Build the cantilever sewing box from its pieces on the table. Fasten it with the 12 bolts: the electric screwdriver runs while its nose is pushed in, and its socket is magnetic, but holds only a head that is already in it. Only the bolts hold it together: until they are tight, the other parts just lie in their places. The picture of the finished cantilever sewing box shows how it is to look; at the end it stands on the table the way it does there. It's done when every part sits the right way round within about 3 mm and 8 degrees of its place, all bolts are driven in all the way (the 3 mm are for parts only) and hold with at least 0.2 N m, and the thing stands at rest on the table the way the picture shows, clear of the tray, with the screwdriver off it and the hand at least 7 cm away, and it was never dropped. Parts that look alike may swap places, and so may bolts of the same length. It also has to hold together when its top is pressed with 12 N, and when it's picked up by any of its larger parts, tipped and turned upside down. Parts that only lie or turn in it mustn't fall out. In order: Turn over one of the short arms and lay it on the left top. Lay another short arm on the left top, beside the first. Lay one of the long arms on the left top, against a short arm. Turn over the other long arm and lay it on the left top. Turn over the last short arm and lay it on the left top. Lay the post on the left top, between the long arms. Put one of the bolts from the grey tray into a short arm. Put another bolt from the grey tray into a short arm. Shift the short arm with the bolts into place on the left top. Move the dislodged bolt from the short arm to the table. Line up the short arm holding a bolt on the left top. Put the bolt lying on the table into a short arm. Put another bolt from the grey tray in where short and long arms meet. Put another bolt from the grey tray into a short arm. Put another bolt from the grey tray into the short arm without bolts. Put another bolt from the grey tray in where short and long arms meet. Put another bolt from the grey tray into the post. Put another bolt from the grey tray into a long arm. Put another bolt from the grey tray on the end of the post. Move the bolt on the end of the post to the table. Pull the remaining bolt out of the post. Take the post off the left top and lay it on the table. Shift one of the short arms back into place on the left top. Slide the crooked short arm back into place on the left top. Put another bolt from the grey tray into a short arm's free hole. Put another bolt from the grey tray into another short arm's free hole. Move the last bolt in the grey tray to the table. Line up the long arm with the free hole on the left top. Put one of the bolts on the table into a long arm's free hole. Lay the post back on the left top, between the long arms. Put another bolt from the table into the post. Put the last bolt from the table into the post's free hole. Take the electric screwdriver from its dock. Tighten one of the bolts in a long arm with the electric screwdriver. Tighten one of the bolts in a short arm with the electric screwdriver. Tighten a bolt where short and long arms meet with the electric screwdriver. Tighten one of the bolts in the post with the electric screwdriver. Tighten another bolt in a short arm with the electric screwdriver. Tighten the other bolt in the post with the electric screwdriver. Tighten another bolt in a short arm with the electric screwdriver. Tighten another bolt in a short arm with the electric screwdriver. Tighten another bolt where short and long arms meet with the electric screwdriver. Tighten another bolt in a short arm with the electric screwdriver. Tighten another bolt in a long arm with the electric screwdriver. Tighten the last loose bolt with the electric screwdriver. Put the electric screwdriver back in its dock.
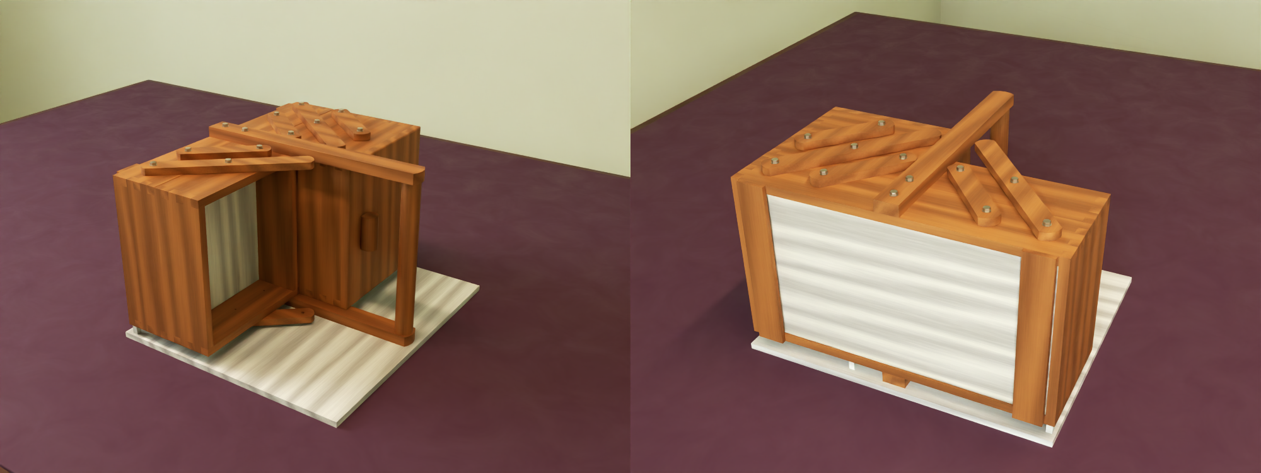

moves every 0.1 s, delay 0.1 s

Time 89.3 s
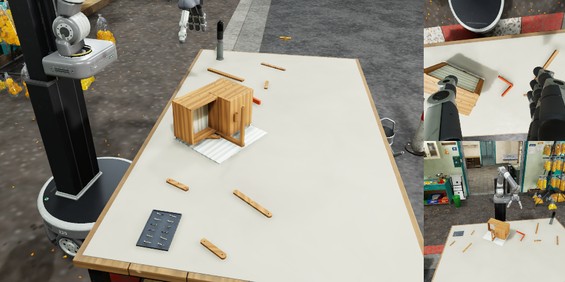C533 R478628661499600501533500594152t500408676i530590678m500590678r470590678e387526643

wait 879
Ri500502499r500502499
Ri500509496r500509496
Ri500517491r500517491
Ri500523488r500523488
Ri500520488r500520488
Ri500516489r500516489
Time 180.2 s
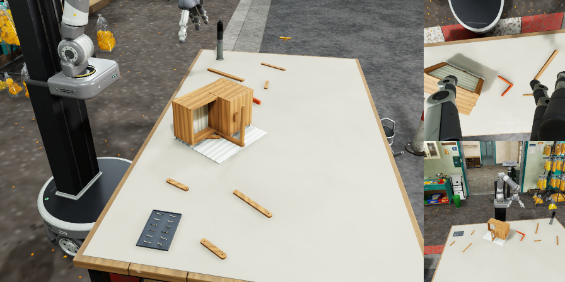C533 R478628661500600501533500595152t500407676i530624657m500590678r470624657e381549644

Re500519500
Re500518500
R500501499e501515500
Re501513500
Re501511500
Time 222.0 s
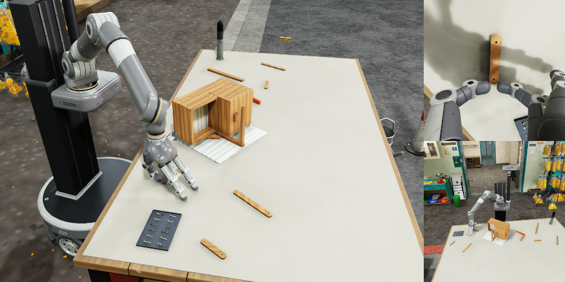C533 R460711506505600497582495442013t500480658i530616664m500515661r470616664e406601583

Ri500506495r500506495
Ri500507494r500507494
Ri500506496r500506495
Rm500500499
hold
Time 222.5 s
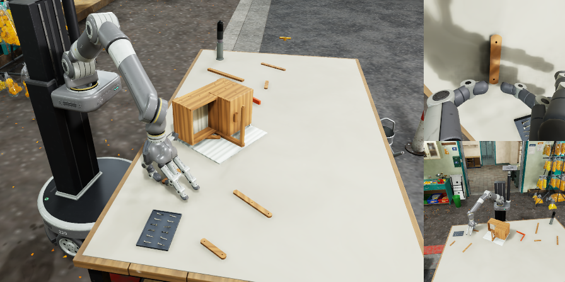C533 R460711506505600497582495442023t500476658i530622659m500522661r470622659e406601583

Ri500501499
R502498503499500500500
R506497508498500499500
R510497514498500498500
R513498518497500498500
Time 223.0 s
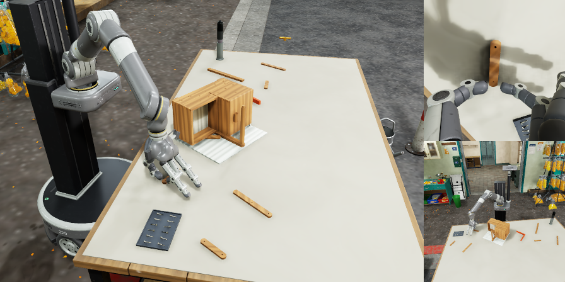C533 R461710508506600495582493443023t500476658i530625657m500522660r470624657e406599585

R513499517497500498500
R510501514498500499500
R505502508498500500500
R502502503499500500500
hold
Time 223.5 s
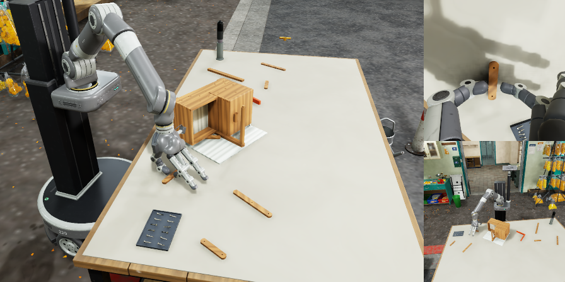C533 R467711516508599491581488443023t500476658i530625657m500522660r470624657e408595591

hold
Rt500505500m500495500
R500500501
hold
Rt500504500m500495500
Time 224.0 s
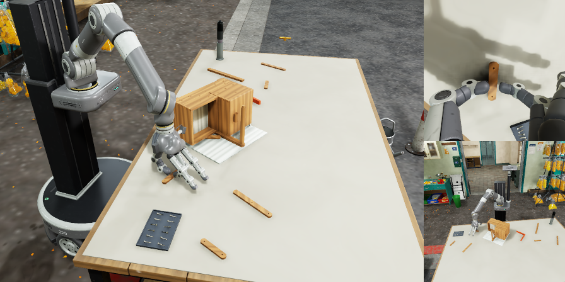C533 R467711515508599491581488443016t500479658i530625657m500518660r470624657e408595591

Rt500503500m500495500
Rt500504499m500495500
Rt500504499m500495500
Rt500504499m500495500
Rt500504500m500495500
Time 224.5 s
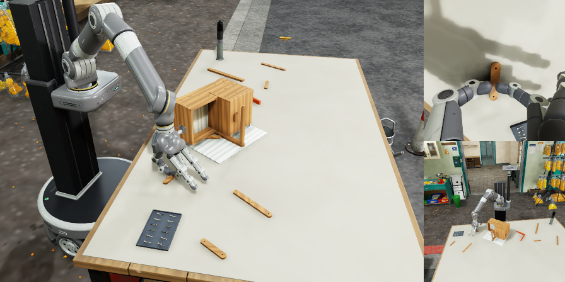C533 R467711516508599491581488443005t500484658i530625657m500511660r470624657e408595591

Rt500504500m500496500
Rt500504500
Rt500504500
Rt500500499
Rt500501499i500496504m500496498r500496504
R500498500i500494505r500493506
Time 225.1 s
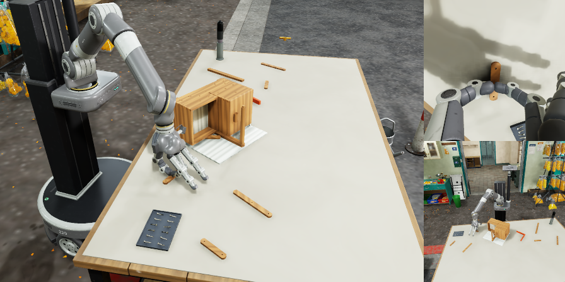C533 R467711516508599491581488443000t500488658i530625657m500508661r470624657e408595591

R500495500t500502499i500493506m500496498r500493506
R500491500i500493506
R500487500i500492506r500496503
R500487500i500494504r500496503
R500489500i500498501
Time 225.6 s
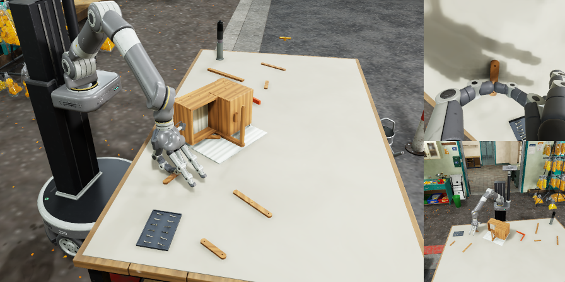C533 R467706515508599491581488443000t500487658i530614666m500507660r470616664e407593592

R500493500i500498501r500497502
hold
Rr500498501
R500500500r500497501
Ri500499501r500498501
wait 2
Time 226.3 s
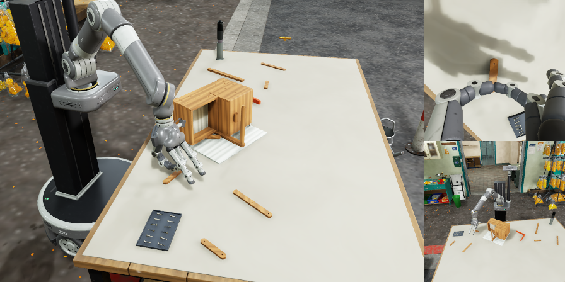C533 R467704515508599491581488443000t500487658i530611668m500507660r470611667e406592592

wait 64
Rt500500499i500502499m500499499r500501499
Rt500494500i500507495m500507500r500507495
Rt500488501i500512491m500515500r500511492
Rt500487502i500512490m500516500r500511492
Rt500491500r500509493
hold
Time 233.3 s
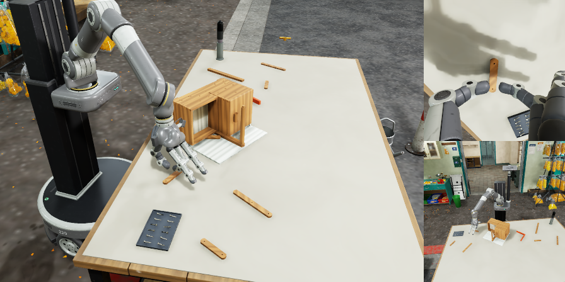C533 R467704515508599491581488443020t500477659i530622659m500521660r470621660e406592592

Rt500498499i500504496r500502498
hold
hold
Ri500503497
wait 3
Ri500503497
hold
hold
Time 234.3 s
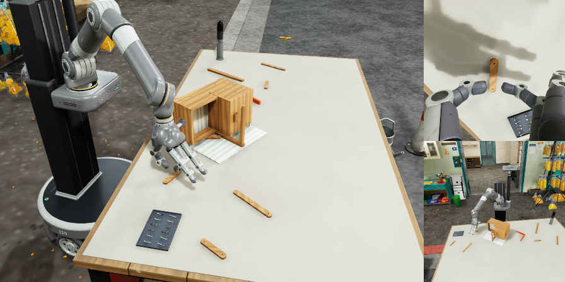C533 R467704515508599491581488443027t500474658i530619662m500524660r470625657e406592592

Ri500503497
hold
Ri500503497
Ri500506494
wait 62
R500501500
R501504500501500499500
R501508500
R501511499501500499500
R501513500502500499500
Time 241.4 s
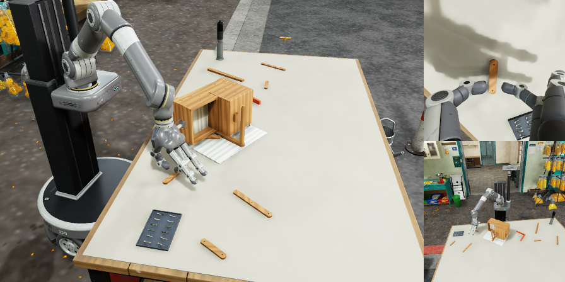C533 R467706515509599492581488443027t500474658i530619662m500524660r470625657e406593591

R501512500
R501510500
R500507500
R500504500
R500502500
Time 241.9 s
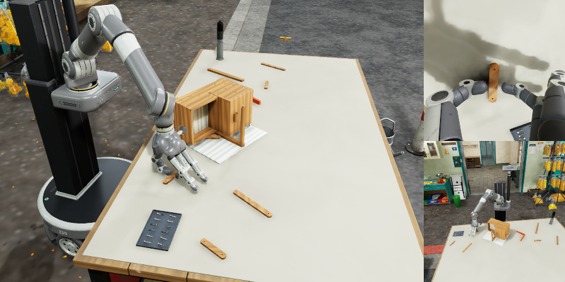C533 R467712515510599494581489443027t500474658i530619662m500524660r470625657e407596589

hold
hold
Rt500505500m500495500
hold
Rm500495500
Rt500503500m500495500
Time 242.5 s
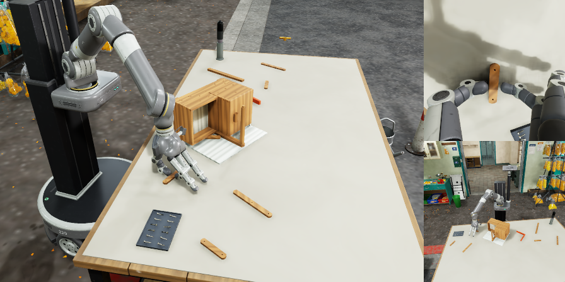C533 R467712515510599494581489443021t500477658i530619662m500521660r470625657e408596589

Rt500503500m500495500
Rt500503500m500495500
Rt500504500m500495500
Rt500499500m500499500
Rt500500499i500504497m500497498r500496503
Ri500501499r500493506
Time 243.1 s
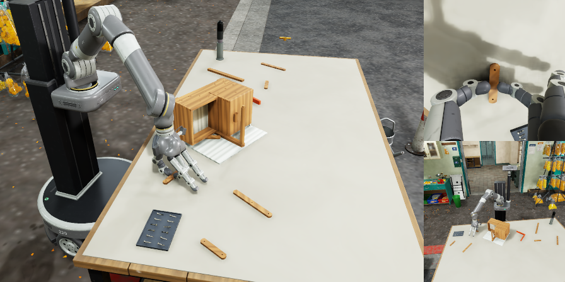C533 R467712515510599494581488443012t500480659i530619662m500515661r470625657e407596589

Rt500502499i500499500m500496498r500493506
Ri500497502r500494505
Ri500494504r500493505
Ri500493505r500494505
R500499500t500502499r500495503
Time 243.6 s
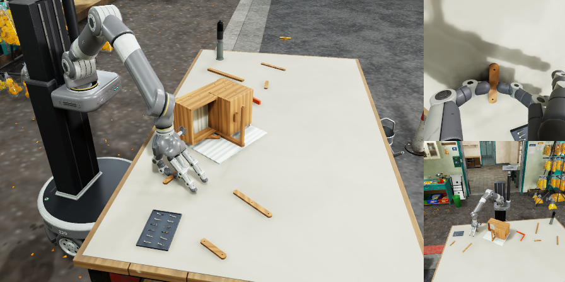C533 R467712515510599494581488443012t500480658i530617663m500515660r470616664e408596589

R500496500i500496503r500497502
R500492500r500499500
R500488500r500499500
R500487500
R500489500
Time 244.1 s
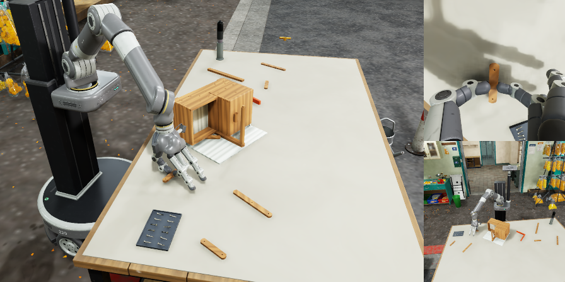C533 R467709515510599494581488443011t500480658i530611667m500514660r470611667e407595590

R500492500
R500496500r500501500
R500498500
hold
hold
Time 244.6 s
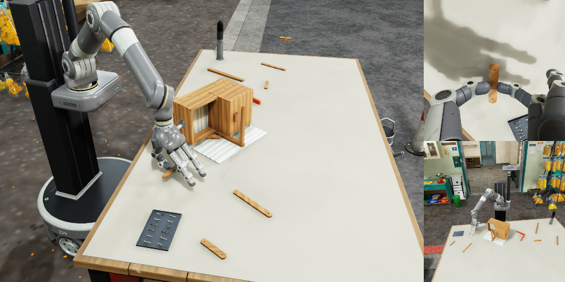C533 R467705515510599494581489443011t500480658i530611668m500514660r470611667e406594591

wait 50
R501497501
R502493504
R503486508500498500500
R505477513500497500500
R507468518500496500500
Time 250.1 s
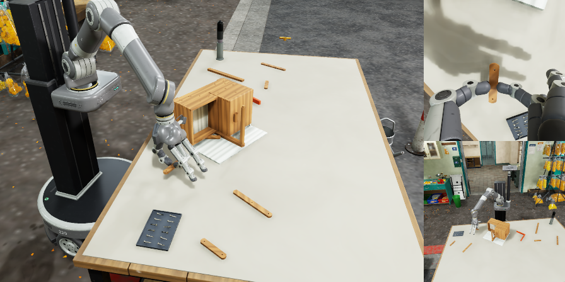C533 R468700518510599494582488444011t500480658i530611668m500514660r470611668e406592592

R509462522500495501500
R511459523501495501500
R512457524501495500500
R512457525501494500500
R512457526501494501500
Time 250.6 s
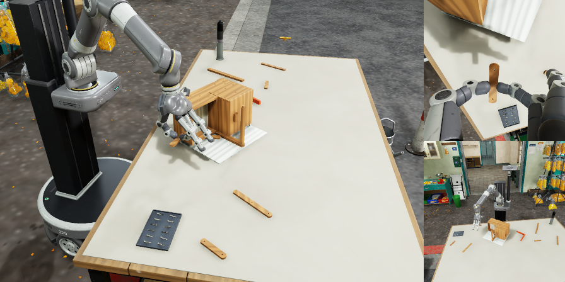C533 R474678530511599495587488452011t500480658i530611668m500514660r470611668e402583602

R513460526501494501500
R515465529501493501500
R516472532500493501500
R518481536500492501500
R518488540501491501500
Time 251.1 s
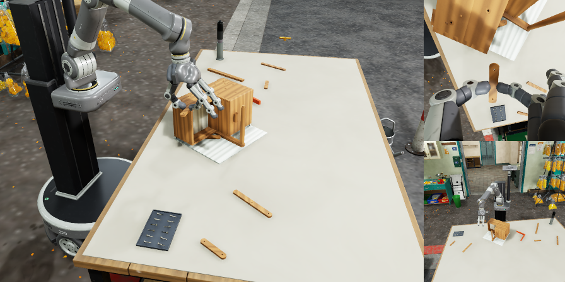C533 R482659547510599496593489464011t500480658i530611668m500514660r470611668e399577611

R520493543501490501500
R522495545501490501500
R522496547501490501500
R521497547501490500500
R520497546501489500500
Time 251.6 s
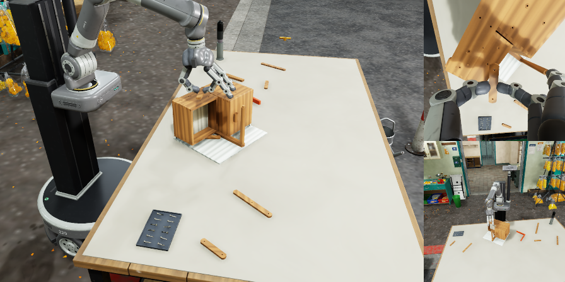C533 R494656572509600500598491483011t500480658i530611668m500514660r470611668e401575619

R520496545500489500500
R521496545500490500500
R521495544501490501500
R518497539501491501500
R515498532500493500500
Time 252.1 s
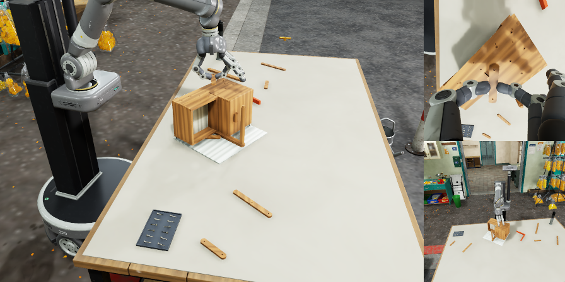C533 R506653597508600502600492503011t500480658i530611668m500514660r470611668e405576625

R510498523500495500500
R507499514500497500500
R504501506
R501500502
hold
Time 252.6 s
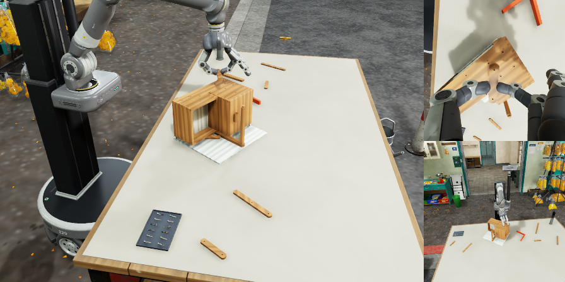C533 R510653606507600502599492509011t500480658i530611668m500514660r470611668e408577628

hold
hold
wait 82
R499506500
R497513499
R496517498500499500500
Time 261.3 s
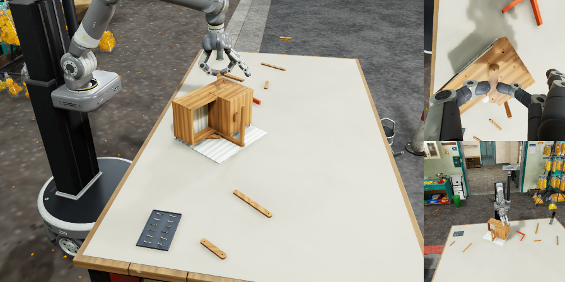C533 R510655606508600502599492509011t500480658i530611668m500514660r470611668e408577628

R497516498
R497515498
R497514498
R498511499499500500500
R498508499
